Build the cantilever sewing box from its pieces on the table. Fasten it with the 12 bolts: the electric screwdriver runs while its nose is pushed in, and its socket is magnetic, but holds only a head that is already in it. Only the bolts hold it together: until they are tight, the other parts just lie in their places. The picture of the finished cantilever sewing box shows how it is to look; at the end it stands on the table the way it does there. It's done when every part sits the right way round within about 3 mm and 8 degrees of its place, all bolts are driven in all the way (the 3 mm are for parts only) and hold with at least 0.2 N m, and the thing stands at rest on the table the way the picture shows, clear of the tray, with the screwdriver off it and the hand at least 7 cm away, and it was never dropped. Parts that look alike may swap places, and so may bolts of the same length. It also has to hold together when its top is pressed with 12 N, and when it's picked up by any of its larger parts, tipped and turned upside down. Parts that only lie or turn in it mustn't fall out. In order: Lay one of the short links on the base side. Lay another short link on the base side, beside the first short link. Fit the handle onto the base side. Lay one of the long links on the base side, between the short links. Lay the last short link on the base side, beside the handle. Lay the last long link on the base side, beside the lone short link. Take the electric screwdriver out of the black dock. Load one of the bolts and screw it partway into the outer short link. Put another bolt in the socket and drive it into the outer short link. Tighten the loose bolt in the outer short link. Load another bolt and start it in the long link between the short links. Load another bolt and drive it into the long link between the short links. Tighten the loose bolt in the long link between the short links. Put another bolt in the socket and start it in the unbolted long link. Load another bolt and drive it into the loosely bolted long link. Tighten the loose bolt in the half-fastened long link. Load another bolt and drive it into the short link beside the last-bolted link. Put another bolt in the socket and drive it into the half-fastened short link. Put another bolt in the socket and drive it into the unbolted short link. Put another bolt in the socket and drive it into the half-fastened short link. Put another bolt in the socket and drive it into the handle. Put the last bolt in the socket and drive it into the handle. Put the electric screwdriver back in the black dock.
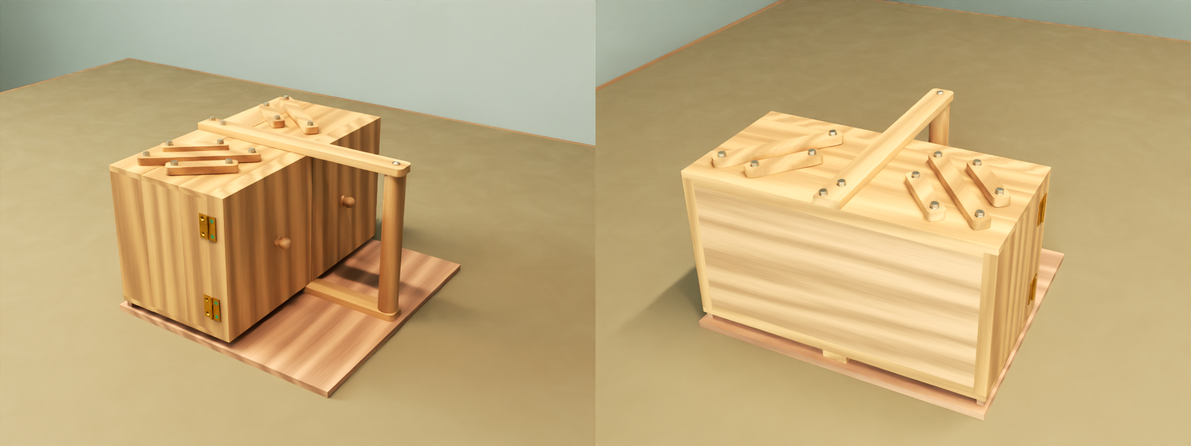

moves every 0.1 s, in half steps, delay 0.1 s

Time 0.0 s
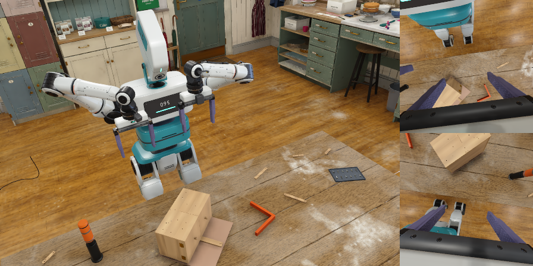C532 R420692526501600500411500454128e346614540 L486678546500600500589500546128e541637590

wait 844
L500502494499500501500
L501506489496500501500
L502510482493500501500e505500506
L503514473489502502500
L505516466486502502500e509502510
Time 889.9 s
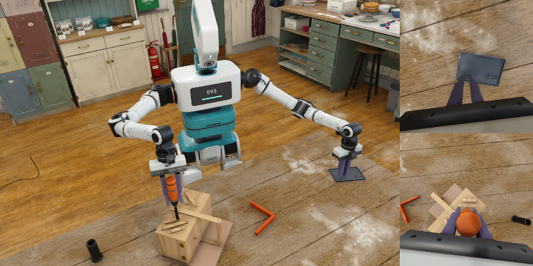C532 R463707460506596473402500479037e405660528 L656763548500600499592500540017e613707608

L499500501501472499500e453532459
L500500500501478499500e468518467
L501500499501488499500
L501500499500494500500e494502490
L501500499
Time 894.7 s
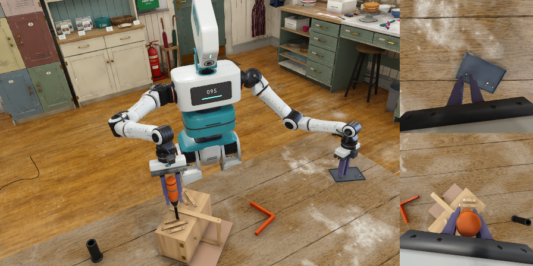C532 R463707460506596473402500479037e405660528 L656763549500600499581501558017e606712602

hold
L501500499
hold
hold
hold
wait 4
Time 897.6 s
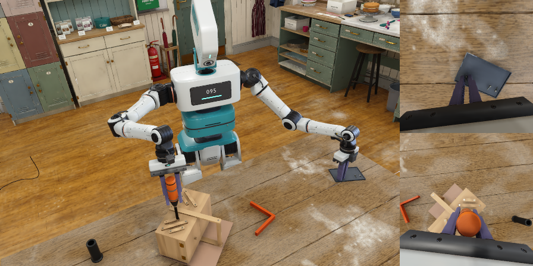C532 R462707460507596473402501479037e405660528 L656769549500600500581500558011e605713602

R501518499
hold
hold
L499528499500500500497
R501518499503500503500
hold
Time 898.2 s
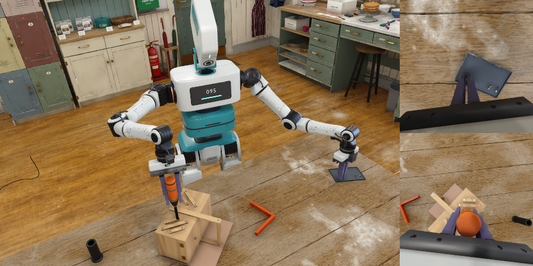C532 R462707460507596473402501479037e405660528 L656769549500600500581500558006e605713602

hold
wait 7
L500526500
L500514500
L500500500
L501488501499500501500
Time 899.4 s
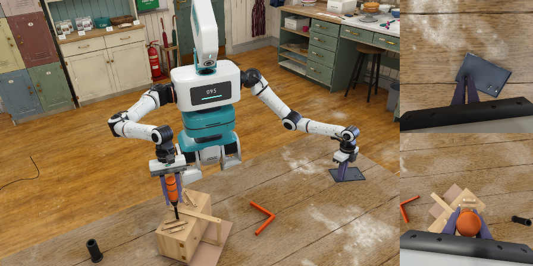C532 R463707460506596473402500479037e405660528 L656769549500600500581500558006e605713602

L501484501
R499516499
hold
hold
R499518499
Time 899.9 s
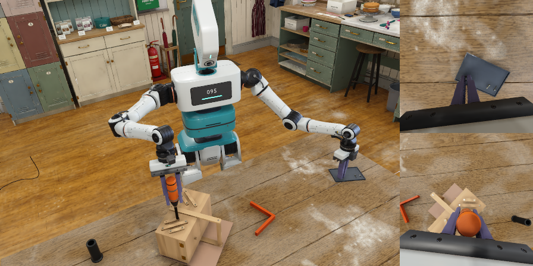C532 R463707460506596473402500479037e406660528 L656767549500600499581501558006e605713602

hold
hold
hold
hold
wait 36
L510500499500508500500
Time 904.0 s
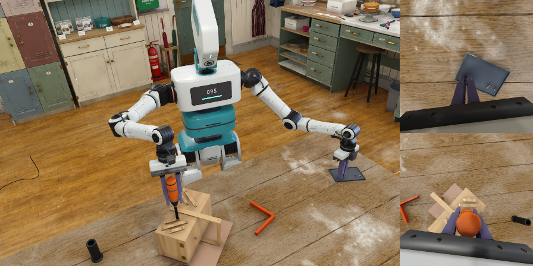C532 R463707460506596473402500479037e406660528 L656767549500600499581501558006e605713602

L521498500500520500503e521482503
L535494503500534500500e538466509
L545492505501544499507e545454511
L551490503500550500500e542446505
L549492504500550500510e536446498
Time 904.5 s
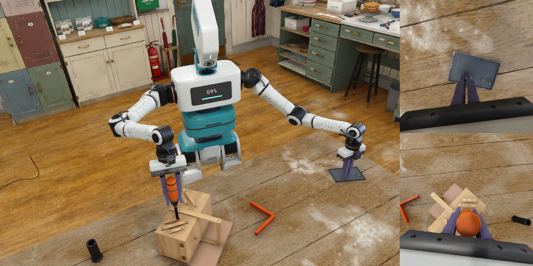C532 R463707460506596473402500479037e406660528 L665765550500600500595500532006e615703604

L544492504499542499500
L535492503499534499500e517460493
L525494501501524499500
L518498500501516499500
L510500499499510499500
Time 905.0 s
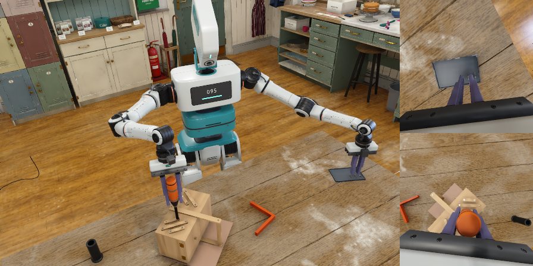C532 R463707460506596473402500479037e406660528 L675763552500600500600500500016e619692600

hold
hold
hold
hold
hold
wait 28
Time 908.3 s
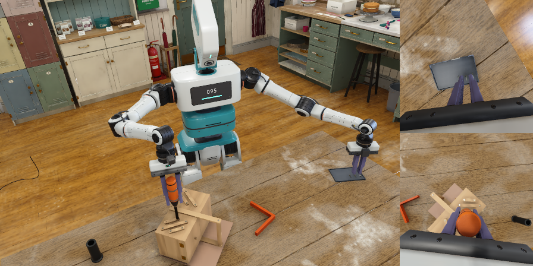C532 R463707460506596473402500479037e406660528 L676763552500600500600500497016e619693601

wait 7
L499502499501500501496
L499508499
L500516500501498499500
L500520500501496499505
L499518499500498500500
L500512497
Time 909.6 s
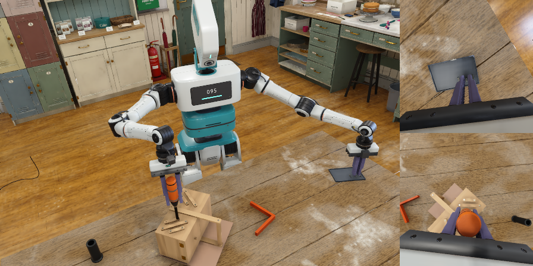C532 R463707460506596473402500479037e406660528 L676767552500600500600500499010e618693599

L500508497
L500506497
hold
hold
hold
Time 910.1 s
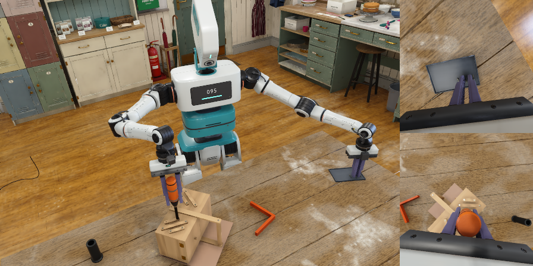C532 R463707460506596473402500479037e406660528 L676768552500600500600500498010e618693599

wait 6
L500500500500500500497
L499500499500500500506
hold
hold
hold
L501500499500500500506
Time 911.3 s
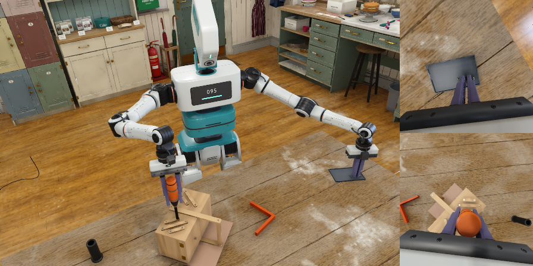C532 R463707460506596473402500479037e406660528 L675768552500600500600500498007e618693599

hold
hold
hold
hold
L499502499
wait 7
L499498501
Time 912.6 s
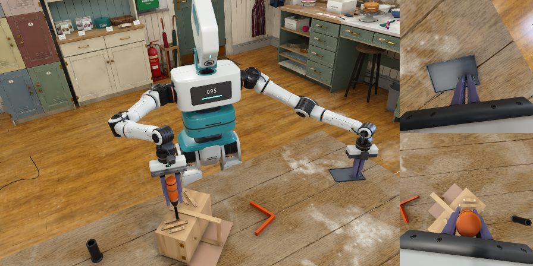C532 R463707460506596473402500479037e406660528 L676768552500600500600500498007e618693599

L498494504
L498496504
L498504504500500500514
L499506501500500500505
L501504499
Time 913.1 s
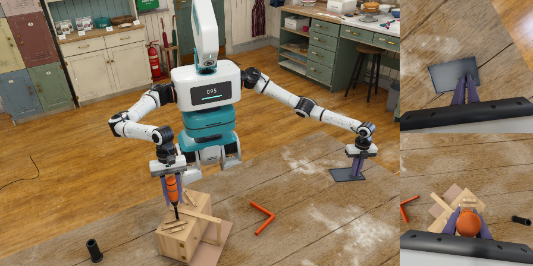C532 R463707460506596473402500479037e406660528 L675768553500600500600500498007e619695602

hold
hold
L499500499501500499496
hold
L499494496
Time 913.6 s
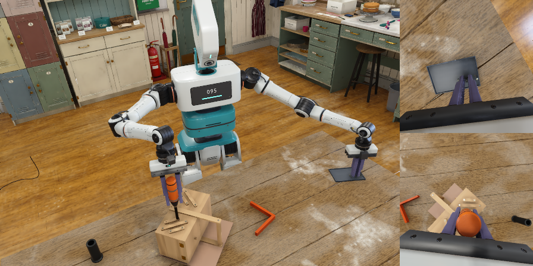C532 R463707460506596473402500479037e406660528 L675768553501600500600499498014e618694601

L501484489501500501503
L499480484
L498484483
L499492487
hold
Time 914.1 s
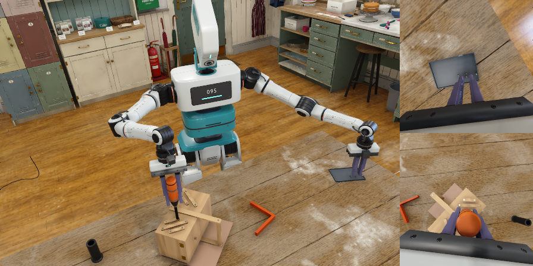C532 R463707460506596473402500479037e406660528 L675764550500600500600500498017e618691597

hold
hold
hold
L501500499
hold
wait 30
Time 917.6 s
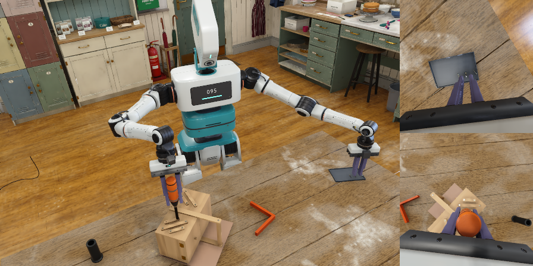C532 R463707460506596473402500479037e406660528 L675764550500600500600500498017e618690597

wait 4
L499502499500500500496
L500506497500502500500
L501510499
L499512499500504500497
L499512499
L501512499500504500500
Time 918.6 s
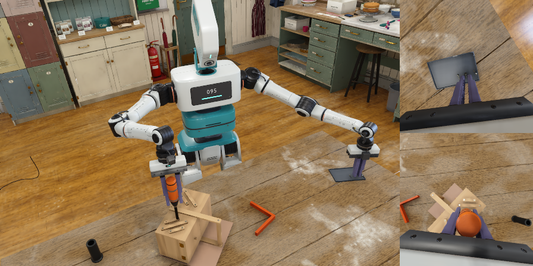C532 R463707460506596473402500479037e406660528 L675766549500600500600500496010e618691596

L501512499
L500510497
L500510497
L499510499
L500508500
